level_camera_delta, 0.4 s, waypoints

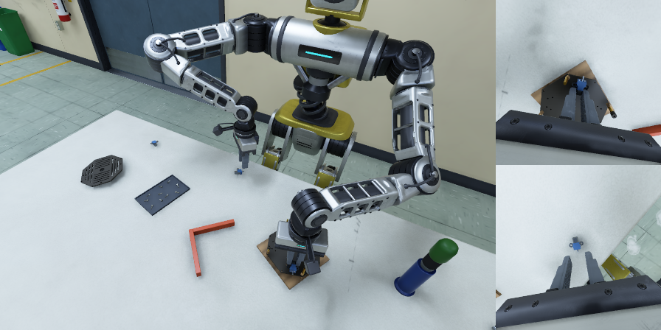R 7 605 668, 0 100 0, -30 0 96, 26. L 139 613 314, 0 100 -1, -98 0 19, 11. Base. Camera 658, 3 68 73, 100 -4 0

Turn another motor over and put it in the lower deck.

L500508500500500500489 B500500500
